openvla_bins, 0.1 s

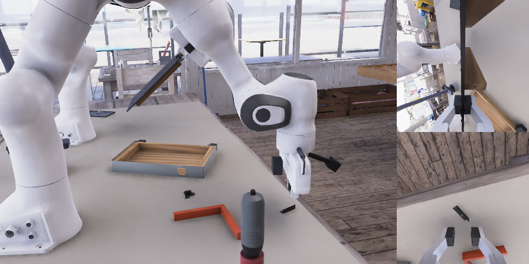R 235 142 908, 3 95 31, -6 31 -95, 24. L -80 -314 1517, -72 65 24, 69 66 29, 3. Camera 486, -4 -95 -31

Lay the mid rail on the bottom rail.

128 128 128 128 128 128 75 128 131 112 123 107 118 1
